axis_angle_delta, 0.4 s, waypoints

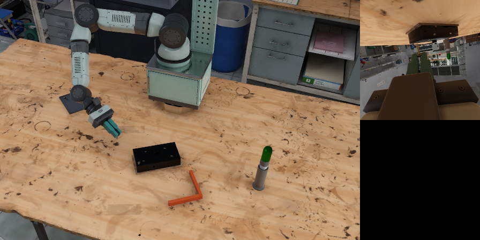R 397 -140 96, 33 84 -43, -93 37 0, 8. Camera 1398 423 1161, -72 -21 -66, -30 95 3

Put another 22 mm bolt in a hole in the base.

position: 2.7 8.0 0.2; rotation: 0.78 -0.25 0.57 18.6; gripper: 0.0
